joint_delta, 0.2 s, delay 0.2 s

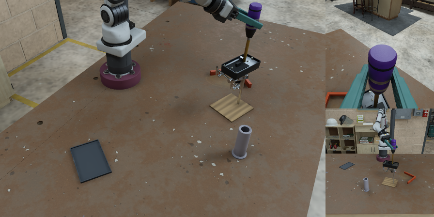R joints 13 10 111 66 53 59, 493 62 347, 68 57 -46, 64 -77 -1, 37. Camera 682 -855 767, -37 66 -66, 87 49 1

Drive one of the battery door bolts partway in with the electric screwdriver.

R500504504512499486490
